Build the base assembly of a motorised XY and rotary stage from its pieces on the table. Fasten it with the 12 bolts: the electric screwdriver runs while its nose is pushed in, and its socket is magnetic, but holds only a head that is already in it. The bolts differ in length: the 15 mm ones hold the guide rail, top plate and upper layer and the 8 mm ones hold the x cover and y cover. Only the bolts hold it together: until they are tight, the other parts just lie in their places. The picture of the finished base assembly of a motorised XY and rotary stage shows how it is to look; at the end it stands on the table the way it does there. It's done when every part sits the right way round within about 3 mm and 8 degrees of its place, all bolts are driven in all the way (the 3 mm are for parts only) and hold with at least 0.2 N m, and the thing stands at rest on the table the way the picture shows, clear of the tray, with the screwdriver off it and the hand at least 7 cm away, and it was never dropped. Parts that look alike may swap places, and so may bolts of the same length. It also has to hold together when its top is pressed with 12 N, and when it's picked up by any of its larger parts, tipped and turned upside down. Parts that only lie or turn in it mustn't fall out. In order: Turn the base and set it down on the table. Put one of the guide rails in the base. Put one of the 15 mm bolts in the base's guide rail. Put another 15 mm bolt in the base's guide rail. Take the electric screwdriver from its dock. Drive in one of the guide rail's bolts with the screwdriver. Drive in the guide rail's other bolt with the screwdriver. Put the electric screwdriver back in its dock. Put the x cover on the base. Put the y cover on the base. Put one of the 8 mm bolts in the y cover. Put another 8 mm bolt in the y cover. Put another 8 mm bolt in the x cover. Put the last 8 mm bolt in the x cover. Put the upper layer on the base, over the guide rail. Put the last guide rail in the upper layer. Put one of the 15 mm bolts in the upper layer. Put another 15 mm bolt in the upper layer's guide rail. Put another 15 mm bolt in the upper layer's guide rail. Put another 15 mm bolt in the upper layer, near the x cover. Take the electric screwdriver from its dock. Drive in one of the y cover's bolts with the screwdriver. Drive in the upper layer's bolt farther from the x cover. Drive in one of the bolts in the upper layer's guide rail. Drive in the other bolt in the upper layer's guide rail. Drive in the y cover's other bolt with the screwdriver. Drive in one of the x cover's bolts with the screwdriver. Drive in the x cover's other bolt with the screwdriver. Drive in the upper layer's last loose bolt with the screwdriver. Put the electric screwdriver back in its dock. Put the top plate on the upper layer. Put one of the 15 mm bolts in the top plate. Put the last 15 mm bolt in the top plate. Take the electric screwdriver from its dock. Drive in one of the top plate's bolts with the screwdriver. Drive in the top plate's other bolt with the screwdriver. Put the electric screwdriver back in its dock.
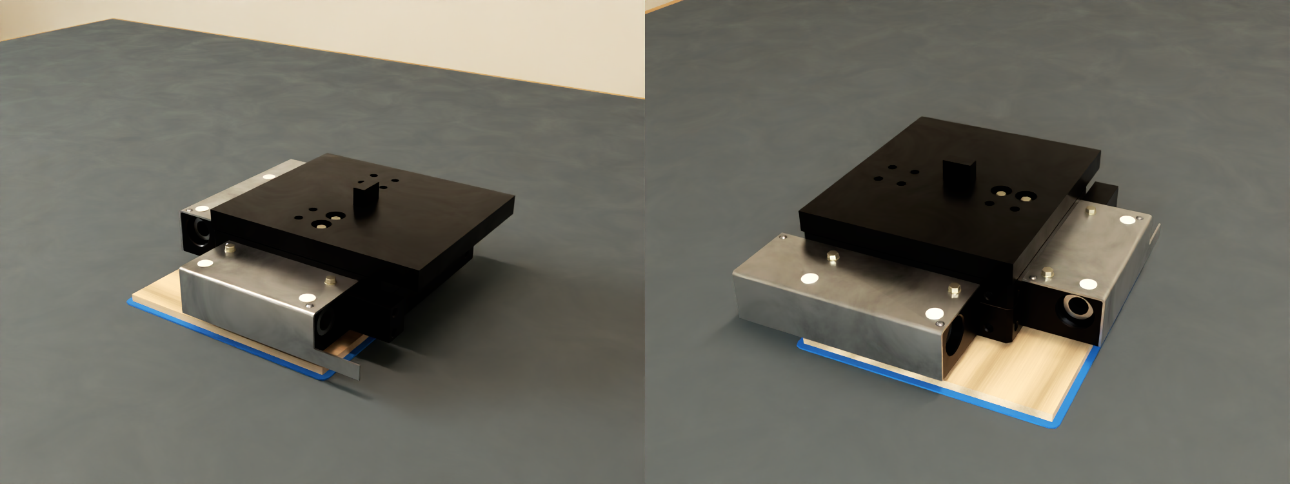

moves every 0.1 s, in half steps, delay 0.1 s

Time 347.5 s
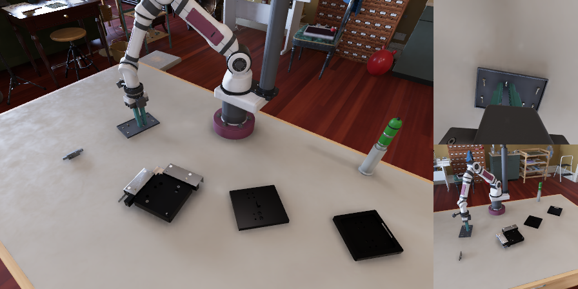C543 R425662452499600500432499427012

hold
hold
hold
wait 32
R500488500
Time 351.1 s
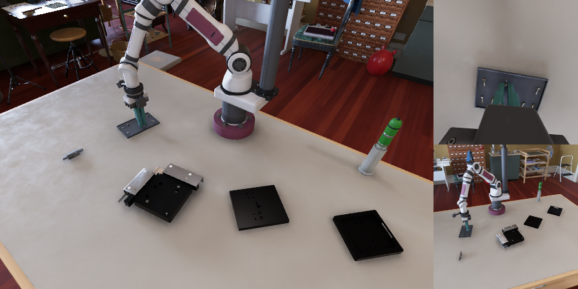C543 R425662452499600500432499427006

R500472500
R502458493498510499500
R505452482493522496500
R510462470489538491500
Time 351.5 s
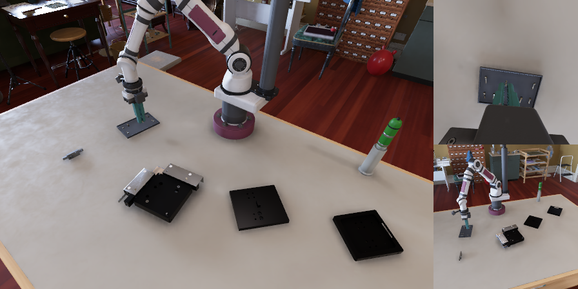C543 R426654450499600498426498433006

R514480458483554486500
R517488453482562482500
R517490453480564481500
R517492453481564479500
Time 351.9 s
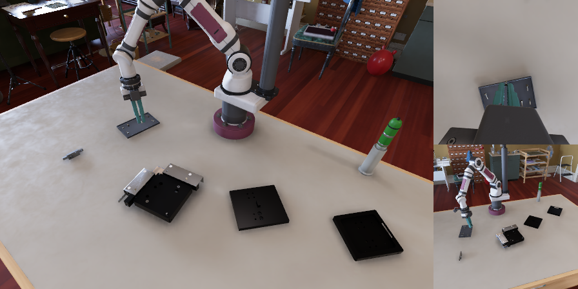C543 R429650441507599484405502470006

R518494455480562477500
R518492455482562474500
R519492454480562470500
R518492455480560469500
